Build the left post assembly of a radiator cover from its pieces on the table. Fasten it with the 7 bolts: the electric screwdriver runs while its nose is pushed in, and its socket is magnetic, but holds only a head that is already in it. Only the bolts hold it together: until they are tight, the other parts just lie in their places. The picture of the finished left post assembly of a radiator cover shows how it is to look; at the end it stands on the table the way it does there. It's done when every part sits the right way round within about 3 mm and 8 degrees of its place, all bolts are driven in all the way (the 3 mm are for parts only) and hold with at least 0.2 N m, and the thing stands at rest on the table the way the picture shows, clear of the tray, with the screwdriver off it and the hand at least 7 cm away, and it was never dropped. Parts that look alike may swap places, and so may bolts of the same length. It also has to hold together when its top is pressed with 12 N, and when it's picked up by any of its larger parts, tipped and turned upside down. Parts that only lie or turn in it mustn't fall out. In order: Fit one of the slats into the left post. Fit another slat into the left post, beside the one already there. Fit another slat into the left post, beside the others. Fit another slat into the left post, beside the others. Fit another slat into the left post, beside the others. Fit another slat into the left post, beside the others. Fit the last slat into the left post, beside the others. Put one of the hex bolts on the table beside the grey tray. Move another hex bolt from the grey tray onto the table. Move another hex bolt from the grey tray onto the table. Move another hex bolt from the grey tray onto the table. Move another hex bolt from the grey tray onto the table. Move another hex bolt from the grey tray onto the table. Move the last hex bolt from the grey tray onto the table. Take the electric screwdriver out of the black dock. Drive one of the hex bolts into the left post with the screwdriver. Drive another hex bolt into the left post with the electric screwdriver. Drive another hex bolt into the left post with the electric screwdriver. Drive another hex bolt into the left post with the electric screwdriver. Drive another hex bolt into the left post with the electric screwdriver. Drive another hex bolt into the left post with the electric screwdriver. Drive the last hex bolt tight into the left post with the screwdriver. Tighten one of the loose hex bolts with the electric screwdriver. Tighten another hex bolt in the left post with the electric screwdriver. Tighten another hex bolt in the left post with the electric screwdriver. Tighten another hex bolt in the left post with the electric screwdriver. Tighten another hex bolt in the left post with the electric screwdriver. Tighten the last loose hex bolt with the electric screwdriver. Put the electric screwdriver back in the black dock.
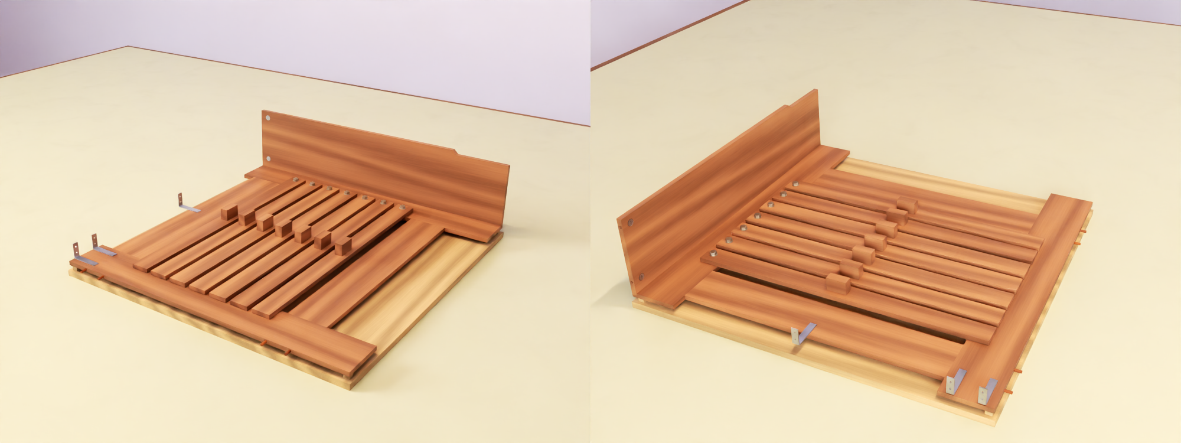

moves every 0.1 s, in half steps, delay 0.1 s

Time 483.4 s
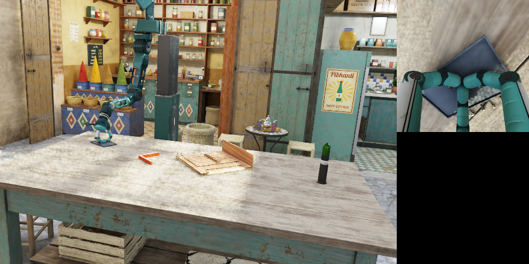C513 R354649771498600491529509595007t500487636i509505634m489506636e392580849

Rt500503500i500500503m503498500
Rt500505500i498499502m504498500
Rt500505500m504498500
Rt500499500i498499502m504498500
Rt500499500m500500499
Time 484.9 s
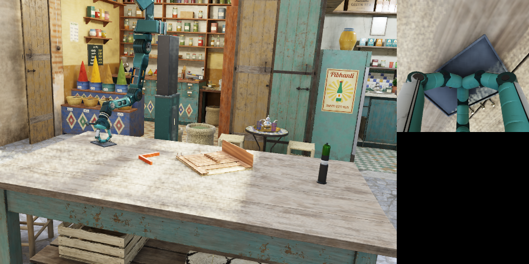C513 R354648771498600492529509595000t500491636i506504635m493504637e392580850

R500486500t500506496m509495493
R500490500i493496495
R500494500t500507495i492496494m510495492
Rm511495491
Rt500508494i491495493m511494490
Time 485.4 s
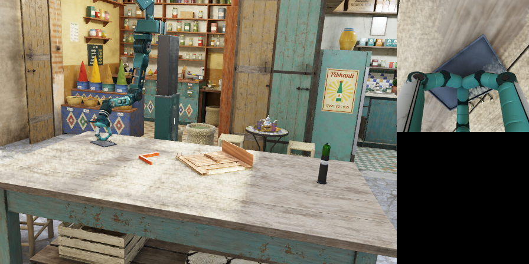C513 R354645771498600492529509595000t500491637i506504635m493504637e392580850

Rm512494490
Ri490494492m513494489
Rm513494489
Rm513494489
Rm513494489
R500498500500498500500m513494489
R503492503503490503500m513494489
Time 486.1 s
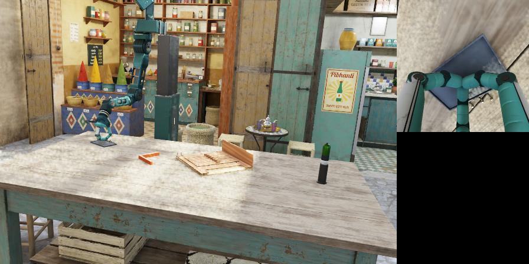C513 R354645771498600492529509595000t500491637i506504635m493504637e392580850

R507488506507480506500m513494489
R511492505510470507500m513494489
R513496506512462508500m513494489
R515498506514454510500m513494489
R517498507512450510500m513494489
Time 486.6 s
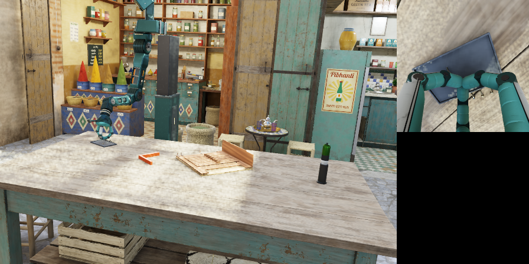C513 R357643773492600500499500600000t500491637i506504634m493504637e392580849

R517498507510448507500m513494489
R517500507509448507500m513494489
R516500509509448505500m513494488
R516500511507448504500m514494488
R516500509505448504500m514494488
